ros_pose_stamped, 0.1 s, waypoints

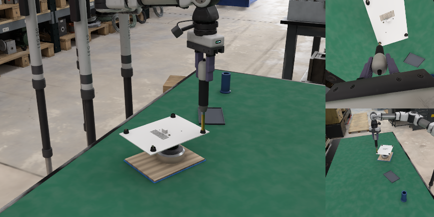R 733 -389 280, 2 -2 -100, -87 49 -3, 35. Base. Camera 1157 -1436 670, -43 81 -40, 88 47 -1
pose: {position: {x: 0.7333, y: -0.3894, z: 0.2800}, orientation: {x: -0.503, y: 0.864, z: -0.013, w: 0.004}}
gripper: {position: 0.0346}
base: {forward: 0.0000, left: 0.0000, turn_left: 0.000}

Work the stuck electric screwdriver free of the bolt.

pose: {position: {x: 0.7330, y: -0.3934, z: 0.2699}, orientation: {x: -0.500, y: 0.866, z: -0.014, w: 0.008}}
gripper: {position: 0.0246}
base: {forward: 0.0002, left: 0.0002, turn_left: 0.000}
